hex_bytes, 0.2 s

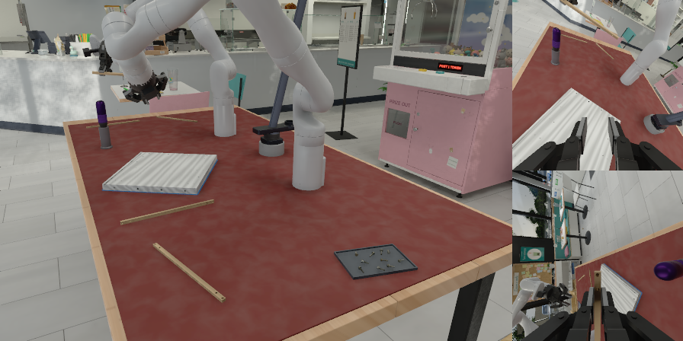R -582 175 1500, 4 51 -86, -12 86 50, 9. L -320 215 1170, -4 59 81, 87 -38 32, 30. Camera 489, 0 36 93, 100 0 0

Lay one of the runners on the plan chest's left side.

6D47799B499882F844FFF83776F8C974190C5D4A67
